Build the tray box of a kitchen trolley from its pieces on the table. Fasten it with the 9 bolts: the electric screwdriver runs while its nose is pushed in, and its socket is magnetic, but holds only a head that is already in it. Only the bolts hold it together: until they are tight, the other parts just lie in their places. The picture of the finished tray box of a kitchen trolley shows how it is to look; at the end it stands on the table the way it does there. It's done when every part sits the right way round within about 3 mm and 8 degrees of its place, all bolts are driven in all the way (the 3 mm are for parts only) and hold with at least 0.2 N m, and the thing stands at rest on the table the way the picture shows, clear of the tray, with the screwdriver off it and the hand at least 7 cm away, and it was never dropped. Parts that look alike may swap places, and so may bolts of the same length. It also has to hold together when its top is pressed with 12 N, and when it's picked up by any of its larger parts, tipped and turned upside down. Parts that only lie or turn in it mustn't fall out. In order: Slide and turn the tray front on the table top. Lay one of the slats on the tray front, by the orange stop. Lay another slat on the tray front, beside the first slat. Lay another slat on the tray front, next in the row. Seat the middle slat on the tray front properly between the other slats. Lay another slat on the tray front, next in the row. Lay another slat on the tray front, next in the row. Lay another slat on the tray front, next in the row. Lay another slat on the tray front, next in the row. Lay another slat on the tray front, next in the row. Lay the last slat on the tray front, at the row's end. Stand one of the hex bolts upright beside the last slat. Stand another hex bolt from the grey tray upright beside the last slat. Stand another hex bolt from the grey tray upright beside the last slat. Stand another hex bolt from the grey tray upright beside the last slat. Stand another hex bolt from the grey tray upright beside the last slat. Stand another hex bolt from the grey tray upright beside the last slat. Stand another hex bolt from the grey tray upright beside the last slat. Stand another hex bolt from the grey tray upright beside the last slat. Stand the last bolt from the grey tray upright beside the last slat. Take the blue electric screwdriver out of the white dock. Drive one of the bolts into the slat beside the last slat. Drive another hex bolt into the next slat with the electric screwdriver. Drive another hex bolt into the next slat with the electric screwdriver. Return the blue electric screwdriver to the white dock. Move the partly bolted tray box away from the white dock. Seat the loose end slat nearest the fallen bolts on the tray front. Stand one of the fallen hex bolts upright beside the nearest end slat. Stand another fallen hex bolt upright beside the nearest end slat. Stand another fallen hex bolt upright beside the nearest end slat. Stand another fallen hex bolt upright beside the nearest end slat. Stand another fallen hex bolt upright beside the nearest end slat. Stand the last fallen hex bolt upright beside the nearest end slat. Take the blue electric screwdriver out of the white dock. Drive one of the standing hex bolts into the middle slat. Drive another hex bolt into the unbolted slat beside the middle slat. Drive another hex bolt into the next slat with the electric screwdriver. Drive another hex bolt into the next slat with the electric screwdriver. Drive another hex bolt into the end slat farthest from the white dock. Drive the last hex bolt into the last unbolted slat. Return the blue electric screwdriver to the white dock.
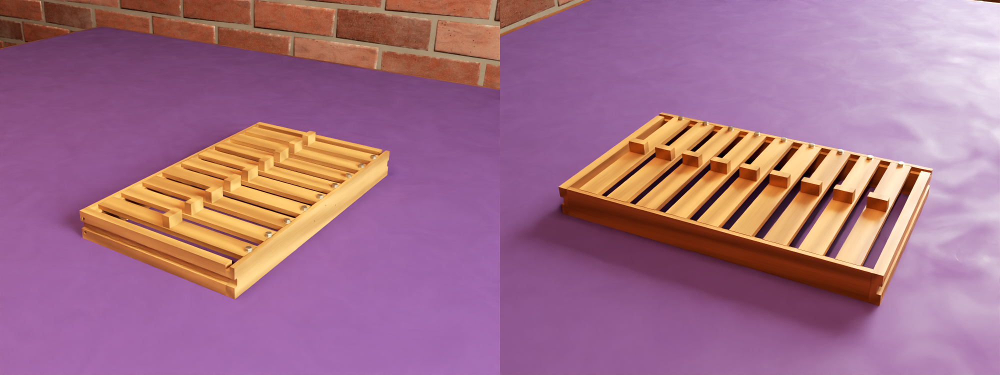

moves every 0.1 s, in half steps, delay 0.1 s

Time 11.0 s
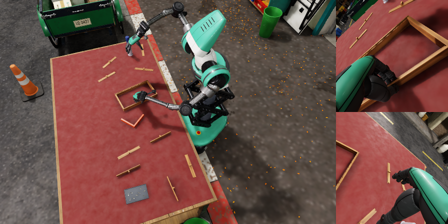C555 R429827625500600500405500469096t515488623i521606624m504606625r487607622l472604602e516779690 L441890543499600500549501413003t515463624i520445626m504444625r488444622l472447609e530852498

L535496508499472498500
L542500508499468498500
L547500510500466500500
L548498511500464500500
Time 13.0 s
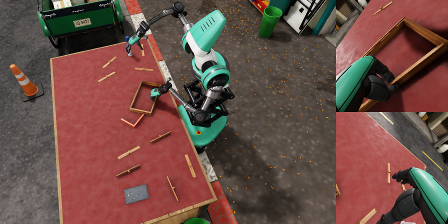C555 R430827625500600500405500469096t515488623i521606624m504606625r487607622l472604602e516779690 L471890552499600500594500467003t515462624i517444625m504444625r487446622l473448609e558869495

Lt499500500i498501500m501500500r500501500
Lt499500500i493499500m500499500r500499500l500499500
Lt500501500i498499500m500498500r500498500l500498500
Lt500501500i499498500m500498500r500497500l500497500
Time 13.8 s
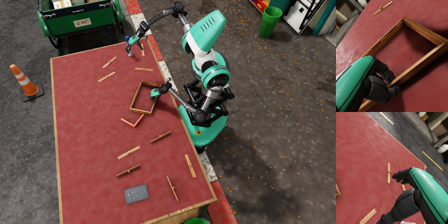C555 R430827625500600500405500469096t515488623i521606624m504606625r487607622l472604602e516779690 L471891552500600500594500467013t516468624i518439625m504439625r487440622l473442609e558869495

Ll500490500
Lt500502500
Li501499500
hold
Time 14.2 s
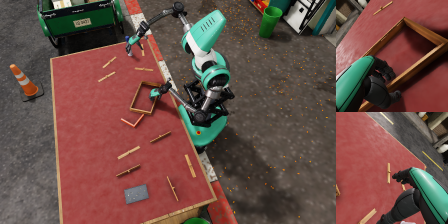C555 R430827625500600500405500469096t515488623i521606624m504606625r487607622l472604602e516779690 L471891552500600500594500467033t515477624i520429625m505429625r487428622l473428609e558869495

hold
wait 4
L500494500
L500486500
L500472500
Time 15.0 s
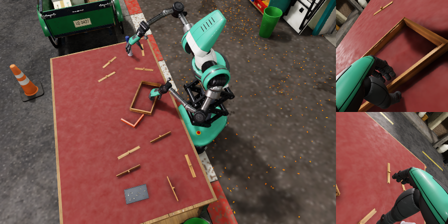C555 R430827625500600500405500469096t515488623i521606624m504606625r487607622l472604602e516779690 L471890552500600500594500467035t515478624i521428625m505429625r487428622l473427609e558869495

L500460500
L502442499
L502428499
L500432500
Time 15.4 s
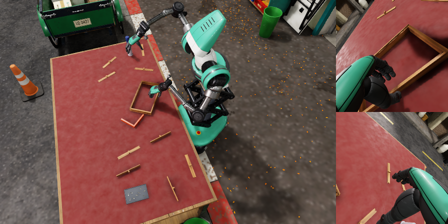C555 R430827625500600500405500469096t515488623i521606624m504606625r487607622l472604602e516779690 L471880552499600500594501467035t515478624i521428625m505429625r487428622l473427609e554868495

L498450501
L500472500
hold
hold
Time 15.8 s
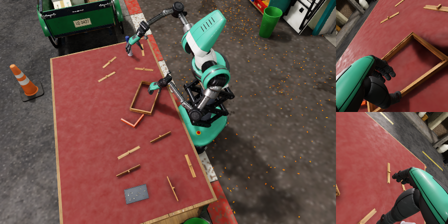C555 R430827625500600500405500469096t515488623i521606624m504606625r487607622l472604602e516779690 L471871552499600500594500467035t515478624i521428625m505429625r487428622l473427609e549866496

L500500500
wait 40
B500498500
B499492500
B497485500
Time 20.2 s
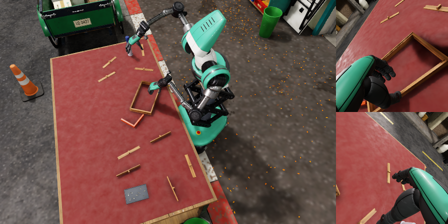C555 R429827625500600500405500469096t515488623i521606624m504606625r487607622l472604602e516779690 L471871552499600500594501467035t515478624i521428625m505429625r487428622l473427609e549866496

B495478500
B494471500
B493465500
B493460501
